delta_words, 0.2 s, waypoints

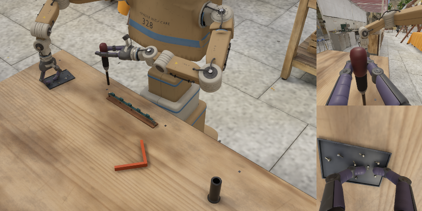R -563 1175 1491, 0 100 0, -67 0 -74, 14, tips 0 -15 130, 0 15 130. L -250 907 1388, -89 11 43, 43 -3 90, 18, tips 0 -6 151, 0 -40 157. Base. Camera 1178, -1 67 74, 100 1 0

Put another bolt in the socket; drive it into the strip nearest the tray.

R down 4 close 1i500500500 L up 1 tipaway 0 close 15t502449460i498568481
